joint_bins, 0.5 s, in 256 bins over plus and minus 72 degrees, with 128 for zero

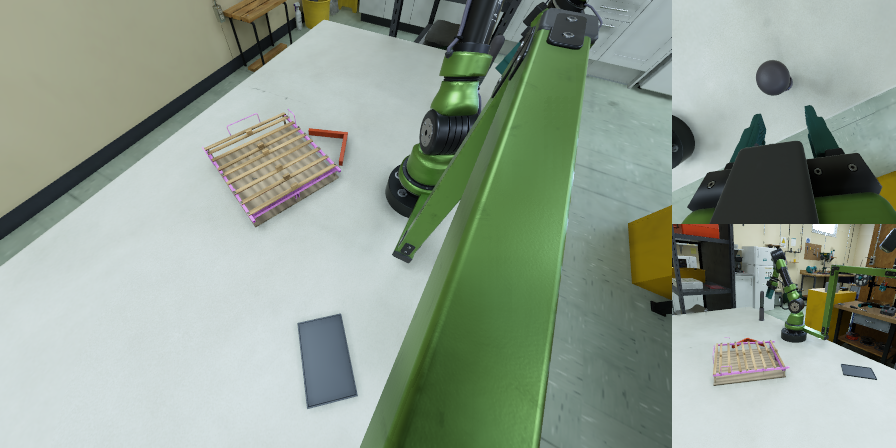R joints 58 27 -66 101 15 91 -146, -70 -392 192, 28 -9 -96, -30 -95 0, 55. Camera 12 444 528, 23 -41 -88, -87 -49 0

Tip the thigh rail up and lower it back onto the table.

117 117 122 131 119 128 135 65
